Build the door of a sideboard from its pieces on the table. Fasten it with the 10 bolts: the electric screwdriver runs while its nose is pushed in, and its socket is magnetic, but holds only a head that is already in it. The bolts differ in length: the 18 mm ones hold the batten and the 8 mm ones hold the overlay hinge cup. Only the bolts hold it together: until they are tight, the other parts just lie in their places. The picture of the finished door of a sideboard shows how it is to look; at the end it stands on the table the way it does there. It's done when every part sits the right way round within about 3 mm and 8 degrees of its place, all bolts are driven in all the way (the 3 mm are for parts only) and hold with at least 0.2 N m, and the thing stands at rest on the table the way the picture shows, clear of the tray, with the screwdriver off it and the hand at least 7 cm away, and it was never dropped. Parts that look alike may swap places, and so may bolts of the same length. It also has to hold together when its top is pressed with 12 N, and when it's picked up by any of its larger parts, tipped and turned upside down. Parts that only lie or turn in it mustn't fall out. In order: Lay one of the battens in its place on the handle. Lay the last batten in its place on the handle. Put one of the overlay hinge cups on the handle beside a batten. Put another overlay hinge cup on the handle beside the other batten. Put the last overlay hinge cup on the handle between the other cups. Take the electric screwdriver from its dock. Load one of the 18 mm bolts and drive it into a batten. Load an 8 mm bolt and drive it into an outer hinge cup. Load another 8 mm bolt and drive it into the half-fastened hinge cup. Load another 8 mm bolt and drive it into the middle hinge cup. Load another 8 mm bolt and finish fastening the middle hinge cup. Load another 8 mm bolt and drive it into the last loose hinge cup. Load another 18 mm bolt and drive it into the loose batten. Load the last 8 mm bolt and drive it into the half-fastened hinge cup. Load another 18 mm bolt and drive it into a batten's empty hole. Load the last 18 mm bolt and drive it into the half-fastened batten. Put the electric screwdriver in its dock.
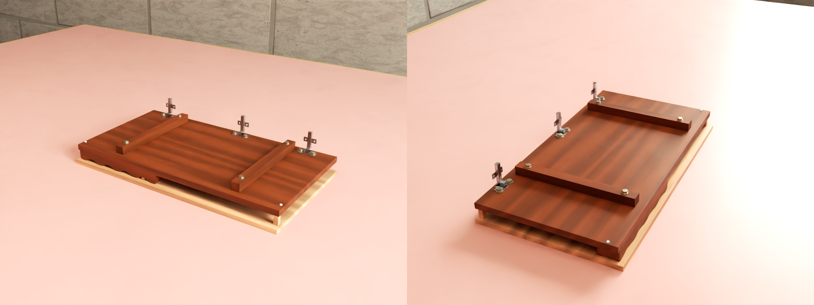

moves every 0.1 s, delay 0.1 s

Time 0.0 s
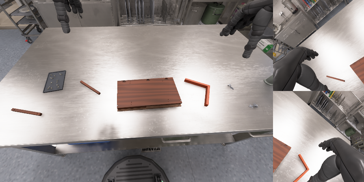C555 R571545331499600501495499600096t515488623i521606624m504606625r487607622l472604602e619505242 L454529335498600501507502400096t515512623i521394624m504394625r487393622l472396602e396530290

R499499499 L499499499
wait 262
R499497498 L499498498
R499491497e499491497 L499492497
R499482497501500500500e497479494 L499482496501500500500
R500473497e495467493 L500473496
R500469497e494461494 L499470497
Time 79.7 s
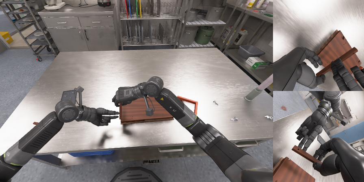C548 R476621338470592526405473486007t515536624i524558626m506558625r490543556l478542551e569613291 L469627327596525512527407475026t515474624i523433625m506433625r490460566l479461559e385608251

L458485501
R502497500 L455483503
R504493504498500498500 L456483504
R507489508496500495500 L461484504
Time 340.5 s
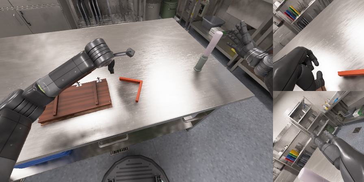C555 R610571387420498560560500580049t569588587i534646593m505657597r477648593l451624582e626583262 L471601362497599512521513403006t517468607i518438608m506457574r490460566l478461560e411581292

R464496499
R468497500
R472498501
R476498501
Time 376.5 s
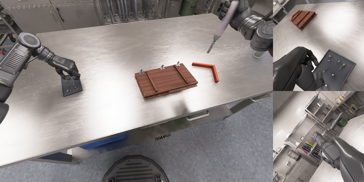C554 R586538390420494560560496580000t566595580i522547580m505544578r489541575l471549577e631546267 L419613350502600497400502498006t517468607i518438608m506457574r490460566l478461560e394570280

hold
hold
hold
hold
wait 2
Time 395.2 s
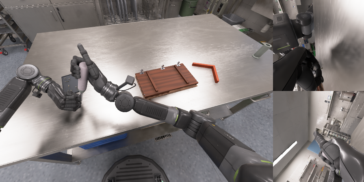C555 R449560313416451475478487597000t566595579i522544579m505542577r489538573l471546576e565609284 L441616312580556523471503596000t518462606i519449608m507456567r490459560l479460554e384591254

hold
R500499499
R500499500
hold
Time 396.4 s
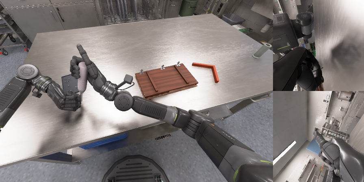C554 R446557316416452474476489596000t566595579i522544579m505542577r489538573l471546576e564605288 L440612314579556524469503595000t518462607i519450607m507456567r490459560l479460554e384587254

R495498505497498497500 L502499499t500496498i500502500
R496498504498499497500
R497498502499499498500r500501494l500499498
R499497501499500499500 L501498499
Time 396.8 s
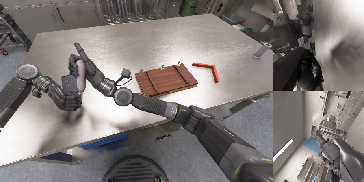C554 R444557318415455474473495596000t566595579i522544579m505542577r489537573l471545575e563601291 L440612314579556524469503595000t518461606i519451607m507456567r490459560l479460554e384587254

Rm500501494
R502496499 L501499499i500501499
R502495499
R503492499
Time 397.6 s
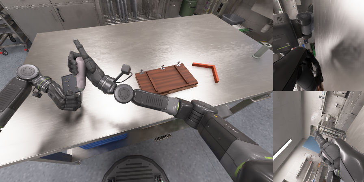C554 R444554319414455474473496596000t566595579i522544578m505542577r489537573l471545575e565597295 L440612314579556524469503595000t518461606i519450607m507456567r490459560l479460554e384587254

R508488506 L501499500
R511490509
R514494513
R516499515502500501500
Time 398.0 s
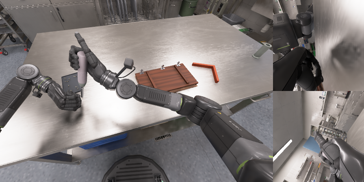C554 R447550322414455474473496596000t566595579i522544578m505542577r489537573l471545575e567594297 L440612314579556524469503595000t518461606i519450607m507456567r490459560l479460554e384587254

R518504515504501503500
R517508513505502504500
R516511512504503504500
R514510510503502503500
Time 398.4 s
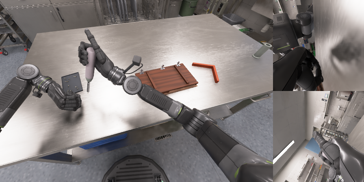C554 R453551327416454473474491596000t566595579i522544578m505542576r489537572l471545575e561609284 L440612314579556524469503595000t518461606i519450607m507456567r490459560l479460554e384587254

R511503506503501503500r500501494
R506500503l500499498
L501499499
Rm500501494
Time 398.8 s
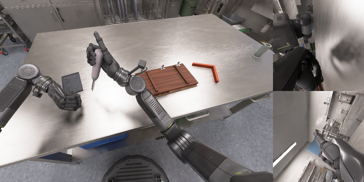C555 R458558329416451475478487597000t566595579i522544578m505541576r489537572l471545575e550622267 L441616313580556523471503596000t518461606i519450607m507456567r490459560l479460554e384591254

hold
Rl500499498
Re505498504
hold
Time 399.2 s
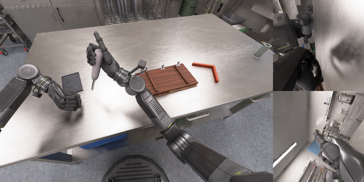C555 R458558329416451475478487597000t566595579i522544578m505541576r489537572l471545575e550622267 L441616312580556523471503596000t518461606i519450607m507456567r490459560l479460554e384591254

hold
hold
hold
hold
hold
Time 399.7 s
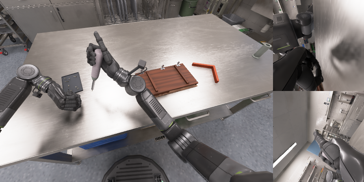C554 R457555331417451473477487596000t566595579i522544578m505541576r489537572l471544575e551618271 L440612314579556524469503595000t518461606i519450607m507456567r490459560l479460554e384587254

hold
hold
hold
hold
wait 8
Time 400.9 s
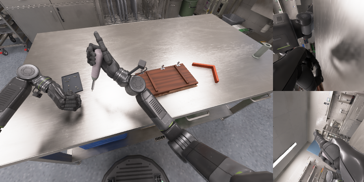C554 R457555331417451473477487596000t566595579i522544578m505541576r489537572l471544575e551618271 L440612314579556524469503595000t518461606i519450607m507456567r490459560l479460554e384587254

hold
hold
hold
hold
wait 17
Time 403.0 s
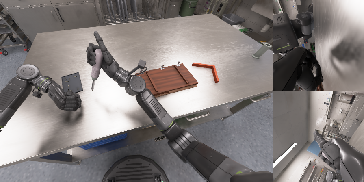C554 R457555331417451473477487596000t566595579i522544578m505541576r489537572l471544575e551618271 L440612314579556524469503595000t518461606i519450607m507456567r490459560l479460554e384587254

hold
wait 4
R501496499 L501498500500499501500i500501499
R501490499 L500495501499497501500t500500499i500497500m500500502r500500502l500500502
R504484502500501499500 L498492503497496502500t500504500i499492501l500501504
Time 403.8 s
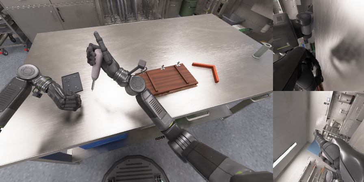C554 R457555331417451473477487596000t566595579i522544578m505541576r489537572l471544575e551618271 L440612314579556524468503595000t518461606i519450607m507456567r490459560l479460554e384587254

R510479509501502498500i500500494 L497488504495494503500t500506501i499490501m500502505l500501504
R519478518501502496500 L495486506493491505500t500505501r500500502l500501503
R529480527502503494500 L492483508492488506500m500501504r500500502
R537484533502504493500 L490483510491487507500m499499503r500500502
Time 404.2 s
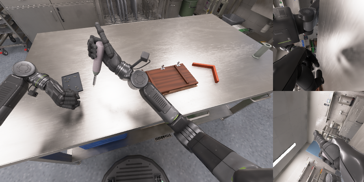C555 R461552333415453476480487597000t566595579i521544578m505541576r489537572l471544575e560615277 L440612315575561526462507592001t517465607i518441608m507458572r490459563l479461558e383589254

R542486535502505492500i501500494e540472521 L490482511490486507500r500500502
R545487535501505492500 L490484511489485507500
R548488533501505492500 L490485511489485507500r500501501
R550490531501505492500e532481506 L490487512489485507500r500501501
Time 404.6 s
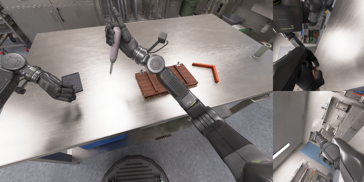C554 R475543348410463479482487598000t566595579i522543578m505541576r489537572l471544575e575601290 L434603320563571531443515581003t517466607i518439608m506457574r490459565l479461559e381581255

R551491529501505492500 L490488513489485507500
R551492527501505493500 L491489513490485508500
R551492525500505493500m500501494 L491491513490485508500
R552493523500505493500 L490493512489485508500
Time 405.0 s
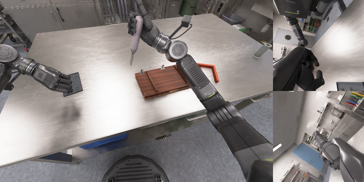C554 R496540362405473486488488599000t566595579i522543578m505541576r489537572l471544575e589593291 L429598327547583531425519563003t517466607i518439608m506457574r490460566l479461559e380576259

R553493521500505494500r500501494e526485497 L490495512489485507500
R554494519499505494500l500499498 L490497512489485507500
R555495516499506494500 L490499512490485507500
R556495512499506495500i500500494 L489500513490485508500
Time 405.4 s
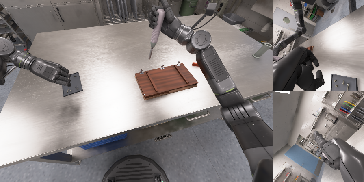C554 R514539370402480492494490599000t566595579i522543578m505541576r489536571l471544575e596589290 L425597331534590526413520545003t517466607i518439608m506457574r490460566l479461559e381574261

R556497508499505495500 L489501513489485508500e503490511
R552499506499505496500l500499497 L489503513489485508500
R547503505499505496500 L489504514489485508500
R537508503499504497500 L490506514490485507500
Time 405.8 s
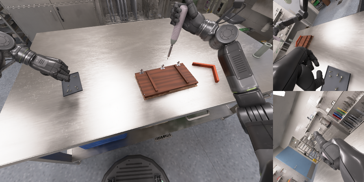C555 R535538374401486499501492600000t566595579i522543577m505541576r489536571l471544575e606585285 L420598337520596517404516524003t517466607i518439608m506457574r490460566l479461559e382571265

R526516502m501501494 L490508514490485507500
R514521500500501499500 L490509513491486507500
R505522500 L491510511491488507500
R501517499500500499500 L493512508493489506500
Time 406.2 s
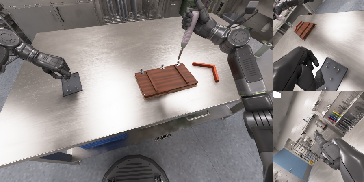C555 R546545376401488504504493600000t566595579i522543577m505541575r489536571l471543574e608587281 L416602343508599506400508502003t517466607i518439608m506457574r490460566l479461559e385569270

R499511498e499503497 L494518506494491504500
R500505498 L496521504496494503500
R500501498 L498520502
L499517500
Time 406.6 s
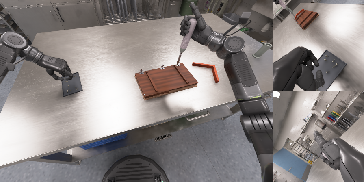C555 R547550376401488504504493600000t566595579i522543577m505541575r489536571l471543574e608590279 L413609346502600498401502489003t517466607i518439608m506457574r490460566l479461559e388570273

L500512499
L500507499
hold
hold
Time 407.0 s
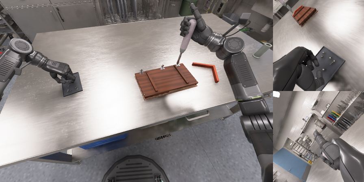C554 R547551376401488504504493600000t566595579i522543577m505541575r489536571l471543574e608590279 L413615346502600497401501489003t517466607i518439608m506457574r490460566l479461559e388572273

hold
hold
hold
hold
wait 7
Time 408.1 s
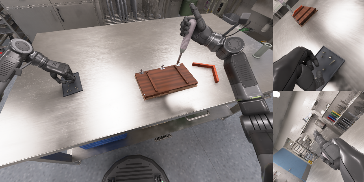C554 R547551376401488504504493600000t566595579i522543577m505541575r489536571l471543574e608590279 L413615346502600497401501489003t517466607i518439608m506457574r490460566l479461559e388572273

hold
hold
hold
hold
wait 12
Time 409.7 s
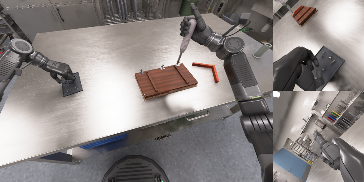C554 R547551376401488504504493600000t566595579i522543577m505541575r489536571l471543574e608590279 L413615346502600497401501489003t517466607i518439608m506457574r490460566l479461559e388572273

hold
hold
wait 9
R500498499
R501498501
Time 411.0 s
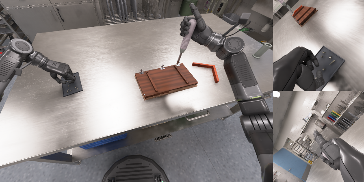C554 R547551376401488504504493600000t566595579i522543577m505541575r489536571l471543574e608590279 L413615346502600497401501489003t517466607i518439608m506457574r490460566l479461559e388572273

R502499504
R502500505
R502501505
R501501503
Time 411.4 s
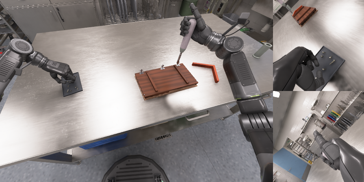C554 R547551378401488503504493600000t566595579i522543577m505541575r489536571l471543574e607590281 L413615346502600497401501489003t517466607i518439608m506457574r490460566l479461559e388572273

R500502501
R500502499
R500502498
R500501498
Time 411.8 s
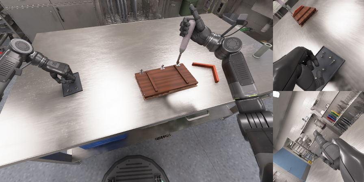C554 R548553379401488504504493600000t566595579i522543577m505541575r489536571l471543574e606590281 L413615346502600497401501489003t517466607i518439608m506457574r490460566l479461559e388572273

R500501499
R500498499
hold
hold
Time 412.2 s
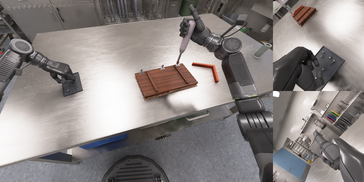C554 R547553379401489503504493600000t566595579i522543577m505541575r489536571l471543574e606590281 L413615346502600497401501489003t517466607i518439608m506457574r490460566l479461559e389572273

Rm500501494
hold
hold
hold
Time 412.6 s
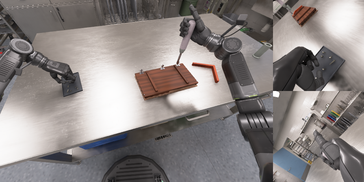C554 R547553379401489504504493600000t566595579i522543577m505540575r489536571l471543574e606590281 L413615346502600497401501489003t517466607i518439608m506457574r490460566l479461559e388572273

hold
hold
hold
hold
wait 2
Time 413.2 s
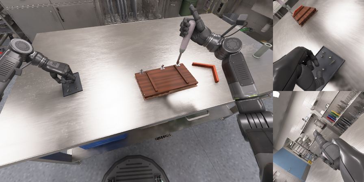C554 R548553379401488504504493600000t566595579i522543577m505540575r489536571l471543574e606590281 L413615346502600497401501489003t517466607i518439608m506457574r490460566l479461559e388572273

R500497498i500500494m500501494
R499496498
R499497498
R500499499
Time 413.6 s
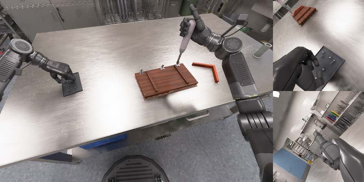C554 R547553378401489504504493600000t566595579i522543577m505540575r489536571l471543574e606590281 L413615346502600497401501489003t517466607i518439608m506457574r490460566l479461559e388572273

R500501499
R500502499r499501494
R500502499
R500503499m500501494
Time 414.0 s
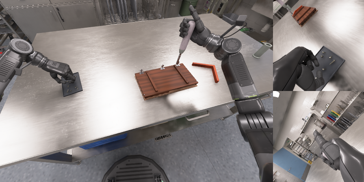C554 R547554378401488504504493600000t566595579i522542577m505540575r489535571l471543574e606591281 L413615346502600497401501489003t517466607i518439608m506457574r490460566l479461559e388572273

R500503499r500501494
R500504499
R500504499
R500504498m500501494
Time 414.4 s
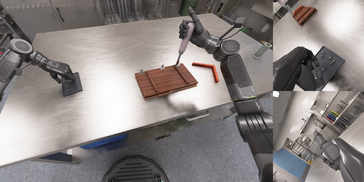C554 R547556379401488504504493600000t566595579i522542577m505540575r489535570l471543574e605592280 L413615346502600497401501489003t517466607i518439608m506457574r490460566l479461559e388572273

R500498499
hold
Ri500500494
hold
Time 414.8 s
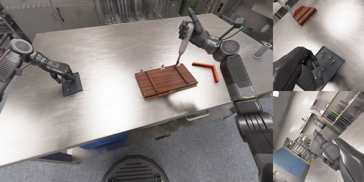C554 R547556379401489504504493600000t566595579i522542577m505540575r489535570l471543574e605592281 L413615346502600497401501489003t517466607i518439608m506457574r490460566l479461559e389572273

hold
Rm500501493
hold
hold
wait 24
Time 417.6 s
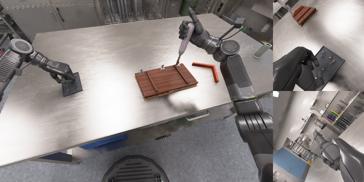C554 R547556379401488504504493600000t566595579i521542576m505539574r489535570l471543574e605592280 L413615346502600497401501489003t517466607i518439608m506457574r490460566l479461559e388572273

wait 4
R500501499
R500503499
R499506499
R498506499
R498505500
R498504500
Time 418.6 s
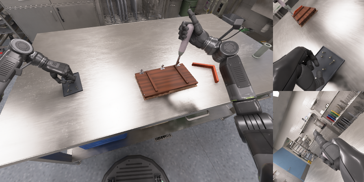C554 R547557379401489504504493600000t566595579i521542576m505539574r489535570l471543574e605592281 L413615346502600497401501489003t517466607i518439608m506457574r490460566l479461559e389572274

hold
hold
hold
hold
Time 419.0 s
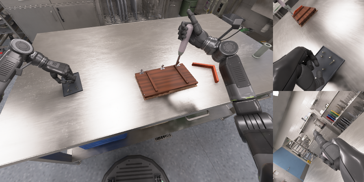C554 R547557379401490504504493600000t566595579i521542576m505539574r489535570l471543574e605592281 L413615346502600497401501489003t517466607i518439608m506457574r490460566l479461559e389572274

hold
R500504499
L500500497
L500501495
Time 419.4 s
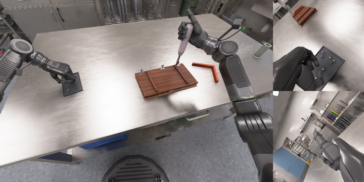C554 R547557379401490504504493600000t566595579i521542576m505539574r489535570l471543574e605592281 L413615346502600497401501489003t517466607i518439608m506457574r490460566l479461559e389572274

R500504500 L500501493
L501501493
R500505499 L501502495501501500500
L500504496
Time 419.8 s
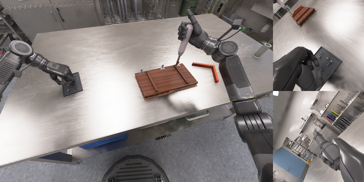C554 R547557379401490504504493600000t566595579i521542576m505539574r489535570l471543574e605592281 L413616344502600497401501489003t517466607i518439608m506457574r490460566l479461559e387573272

L500504497
L500505498
R500504500 L501504499
L501504499
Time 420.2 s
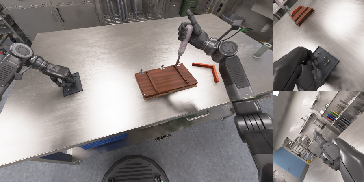C554 R547557379401490504504493600000t566595579i521542576m505539574r489535570l471543574e605593281 L413618343502600498401501490003t517466607i518439608m506457574r490460566l479461559e387574271

L501503499
R500505500 L501502500
L500499499
hold
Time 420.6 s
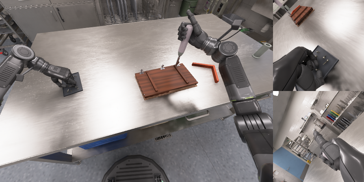C554 R547557379401490504504493600000t566595579i521542576m505539574r489535570l471543574e605593281 L413619343502600498401502490003t517466607i519440608m506457574r490460566l479461559e387574271

Li499500500
L501499500
hold
hold
